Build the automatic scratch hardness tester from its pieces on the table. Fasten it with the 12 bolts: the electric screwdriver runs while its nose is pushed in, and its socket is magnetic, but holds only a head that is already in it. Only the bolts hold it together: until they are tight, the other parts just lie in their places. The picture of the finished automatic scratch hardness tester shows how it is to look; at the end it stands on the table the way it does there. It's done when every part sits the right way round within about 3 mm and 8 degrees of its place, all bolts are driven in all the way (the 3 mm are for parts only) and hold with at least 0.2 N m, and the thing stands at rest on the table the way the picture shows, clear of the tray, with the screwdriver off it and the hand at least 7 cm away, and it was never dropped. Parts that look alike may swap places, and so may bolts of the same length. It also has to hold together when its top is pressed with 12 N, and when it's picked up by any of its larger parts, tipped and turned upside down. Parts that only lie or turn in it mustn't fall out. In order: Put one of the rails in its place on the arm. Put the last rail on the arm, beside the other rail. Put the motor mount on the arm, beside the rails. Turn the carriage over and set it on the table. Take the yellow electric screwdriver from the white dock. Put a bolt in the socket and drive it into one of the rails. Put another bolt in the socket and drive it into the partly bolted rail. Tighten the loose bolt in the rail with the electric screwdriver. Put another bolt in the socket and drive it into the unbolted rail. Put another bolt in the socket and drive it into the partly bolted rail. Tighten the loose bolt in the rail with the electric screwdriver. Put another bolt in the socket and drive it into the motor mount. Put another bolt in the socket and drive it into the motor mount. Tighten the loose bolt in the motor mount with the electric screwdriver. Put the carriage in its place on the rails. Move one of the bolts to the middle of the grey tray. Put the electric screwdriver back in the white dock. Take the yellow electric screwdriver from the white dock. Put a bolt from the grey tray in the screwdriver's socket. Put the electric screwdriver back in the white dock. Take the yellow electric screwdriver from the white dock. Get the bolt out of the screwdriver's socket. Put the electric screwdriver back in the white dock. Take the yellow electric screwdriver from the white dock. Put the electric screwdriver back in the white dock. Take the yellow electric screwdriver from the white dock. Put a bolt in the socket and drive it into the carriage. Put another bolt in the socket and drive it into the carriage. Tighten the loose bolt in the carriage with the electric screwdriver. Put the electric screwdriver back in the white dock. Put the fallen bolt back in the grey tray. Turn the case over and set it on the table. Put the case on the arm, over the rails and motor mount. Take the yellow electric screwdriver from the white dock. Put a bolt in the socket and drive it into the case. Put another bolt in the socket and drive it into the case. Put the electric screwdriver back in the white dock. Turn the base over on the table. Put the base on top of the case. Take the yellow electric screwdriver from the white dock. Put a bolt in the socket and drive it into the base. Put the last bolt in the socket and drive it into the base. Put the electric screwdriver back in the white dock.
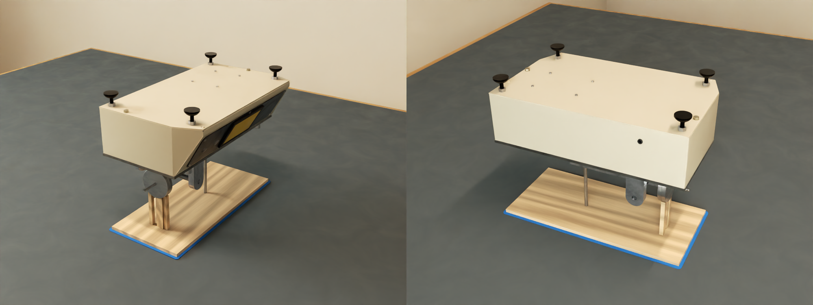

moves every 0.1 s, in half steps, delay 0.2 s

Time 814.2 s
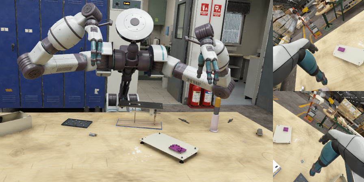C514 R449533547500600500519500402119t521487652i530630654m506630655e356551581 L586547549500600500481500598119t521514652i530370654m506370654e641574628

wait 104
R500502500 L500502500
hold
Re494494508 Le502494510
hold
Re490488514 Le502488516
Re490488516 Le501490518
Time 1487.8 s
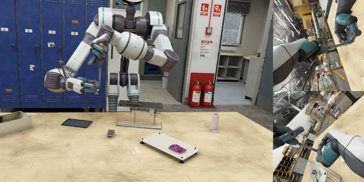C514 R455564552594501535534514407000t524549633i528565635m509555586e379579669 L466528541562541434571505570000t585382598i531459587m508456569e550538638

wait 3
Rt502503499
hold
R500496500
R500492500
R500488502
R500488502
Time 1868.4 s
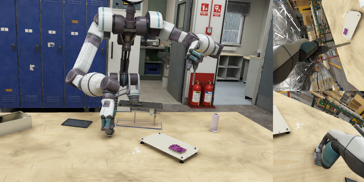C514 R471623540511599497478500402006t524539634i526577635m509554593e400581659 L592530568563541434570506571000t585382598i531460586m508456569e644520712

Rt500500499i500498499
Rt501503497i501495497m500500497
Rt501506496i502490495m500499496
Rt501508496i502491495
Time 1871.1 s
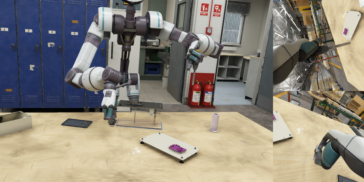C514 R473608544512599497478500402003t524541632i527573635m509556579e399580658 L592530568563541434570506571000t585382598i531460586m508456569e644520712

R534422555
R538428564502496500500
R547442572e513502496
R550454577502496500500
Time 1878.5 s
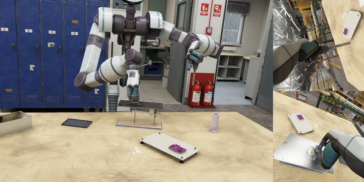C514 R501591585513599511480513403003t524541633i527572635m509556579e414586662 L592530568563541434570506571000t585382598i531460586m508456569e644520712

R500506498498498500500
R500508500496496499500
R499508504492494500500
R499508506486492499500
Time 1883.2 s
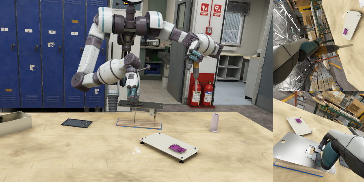C514 R500594586512599495480497402011t524536633i526581635m509554592e407589668 L592530568563541434570506571000t585383598i531457580m507445566e644520712

R489458502
R481456502
R479464504e489490486
R483474505
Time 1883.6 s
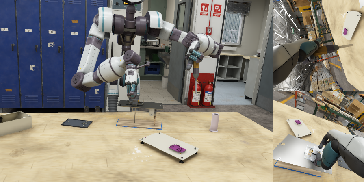C514 R499588586512599495480497402011t524536633i526581635m509554592e407588666 L592530568563541434570506571000t585383598i531457580m507445566e644520712

R489488504
R495494503
hold
R500500500
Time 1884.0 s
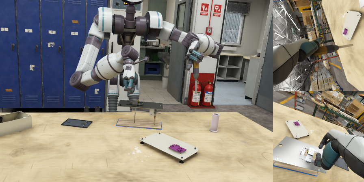C514 R495582587512599495480497402011t524536633i526581635m509554592e405586664 L592530568563541434570506571000t585383598i531457580m507445566e644520712

hold
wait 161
R500502500t500499500i500501500
R507510497502502500500
R518522493502504498500
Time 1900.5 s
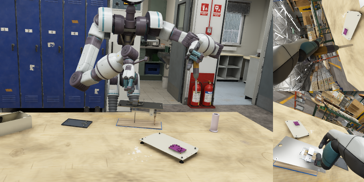C514 R495582587512599495480497402011t524536633i526581635m509554592e405586664 L592530568563541434570506571000t585383598i531457580m507445566e644520712

R526534493502506498500
R527544495504506501500
R521540498502506500500
R510530500
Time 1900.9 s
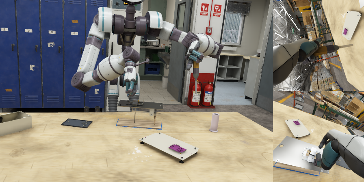C514 R498587586512599496478499403012t524535633i526582635m509554592e408587665 L592530568563541434570506571000t585383598i531457580m507445566e644520712

R502518500
R498510500
R498504500
hold
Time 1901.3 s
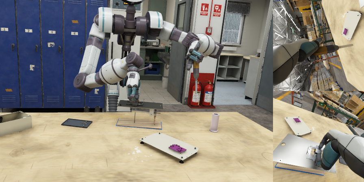C514 R501593586512599497475500403012t524535633i526582635m509554592e411589667 L592530568563541434570506571000t585383598i531457580m507445566e644520712

R500500500
Rt500503500i500497500
Rt500505500i500495500
hold
Ri501495500
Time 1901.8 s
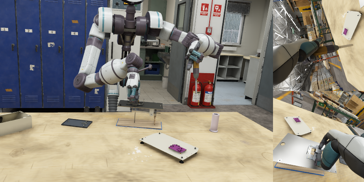C514 R501594586512599497475500403012t524535633i526581635m509554592e411589667 L592530568563541434570506571000t585383598i531457580m507445566e644520712

Rt500496500i501495500
Rt500496500i501495500
Ri500495500
Rt500501499i500499499
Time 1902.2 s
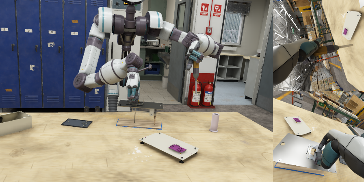C514 R501594586512599497475500403005t524539633i527575635m509554592e411589667 L592530568563541434570506571000t585383598i531457580m507445566e644520712

Rt501506498i501496497m500500498
Rt501510497i501494496m500499496
Rt501509497i501493496
Rt501509497i502491496m500500496
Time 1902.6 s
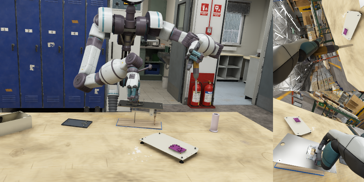C514 R501594585512599497475500403005t524538632i527572635m509554592e411589667 L592530568563541434570506571000t585383598i531457580m507445566e644520712

Rm500500496
Ri502490496m500500496
Rm500500496
Rm500500496
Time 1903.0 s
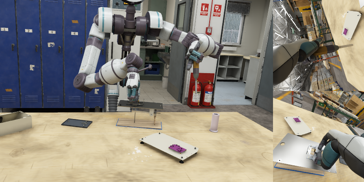C514 R501594585512599497475500403002t525540632i528572635m509554587e411589667 L592530568563541434570506571000t585383598i531457580m507445566e644520712

Rm500500496
hold
Rm500501498
Rm500502498
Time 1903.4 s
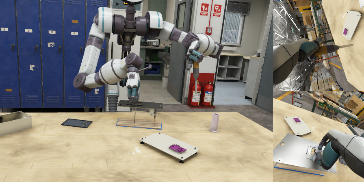C514 R501594585512599497475500403002t525540632i528572636m509554582e411589667 L592530568563541434570506571000t585383598i531457580m507445566e644520712

hold
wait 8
Ri501490494
hold
hold
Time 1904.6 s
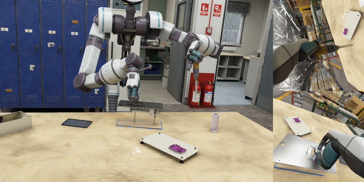C514 R501594585512599497475500403003t525540632i528572636m509556579e411589667 L592530568563541434570506571000t585383598i531457580m507445566e644520712

hold
Ri502490495
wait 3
Ri502490494
hold
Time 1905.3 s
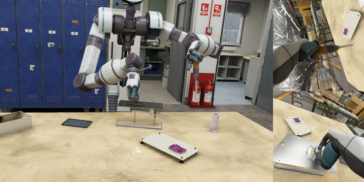C514 R501594585512599497475500403003t525540632i527572636m509556579e411589667 L592530568563541434570506571000t585383598i531457580m507445566e644520712

hold
hold
hold
hold
hold
Rt500508497
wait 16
Rt501507498
hold
hold
hold
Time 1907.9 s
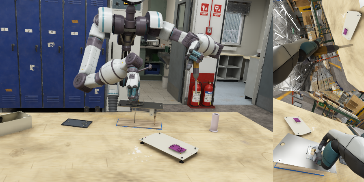C514 R501594585512599497475500403003t524540633i527572636m509556579e411589667 L592530568563541434570506571000t585383598i531457580m507445566e644520712

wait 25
R500500500500498500500
R500500500502496500500e493494495
R500500498502492500500
R499500496502488500500
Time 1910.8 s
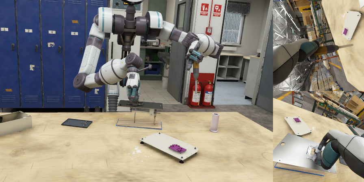C514 R501594585512599497476500403003t525540633i527572635m509556579e411589667 L592530568563541434570506571000t585383598i531457580m507445566e644520712

R497500495502488500500i502490494
R496498497502490500500t500508497
R496498497
R494500499
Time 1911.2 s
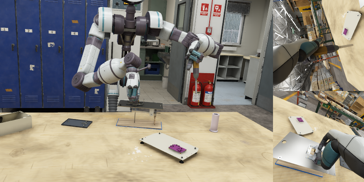C514 R500594585511599500484501401003t525539633i527571635m509556579e408588666 L592530569563541434570506571000t585383598i531457580m507445566e644520712

R494500501500502500500
R496500501500504500500
R498500502500506500500
hold
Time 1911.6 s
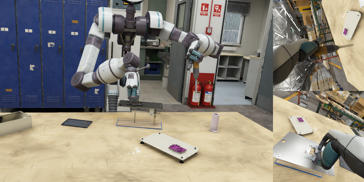C514 R499593585511599500484502401004t524539633i528571635m509556579e407587666 L592530569563541434570506571000t585383598i531457580m507445566e644520712

R500500502500504500500
hold
hold
hold
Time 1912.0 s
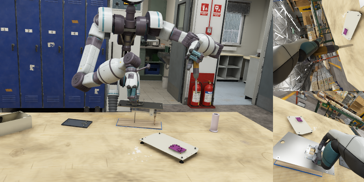C514 R499594585512599499481502402003t524539633i528571635m509556579e408588666 L592530568563541434570506571000t585383598i531457580m507445566e644520712

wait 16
Rt501509497
hold
hold
hold
hold
hold
hold
Ri501491495
hold
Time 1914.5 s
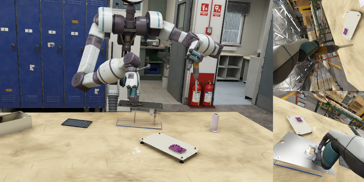C514 R499594585511599499481502402003t524539633i528571635m509556579e408588666 L592530568563541434570506571000t585383598i531457580m507445566e644520712

hold
hold
hold
hold
hold
hold
hold
hold
hold
hold
Rt501509496
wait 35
Rt501505498i501495498
Rt500501500i500499500
Rt500499500i500501500
hold
Rt500498500i500501500
Ri500502500
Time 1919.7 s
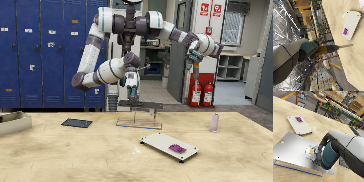C514 R499593585511599499481502402005t524539633i527572636m509556579e408588666 L592530569563541434570506571000t585383598i531457580m507445566e644520712

Rt500495501i499505500
Rt500495501i499507500m500499506
Rt500497500m500498509
Rt500501499m500499510
Rt500503499m500500507
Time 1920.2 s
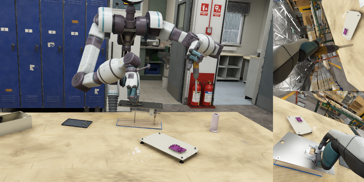C514 R499594585511599499481502402012t524534634i526578635m509555582e408588666 L592530568563541434570506571000t585383598i531457580m507445566e644520712

Rt500503500m499501505
Rt500502500
Rm500500502
hold
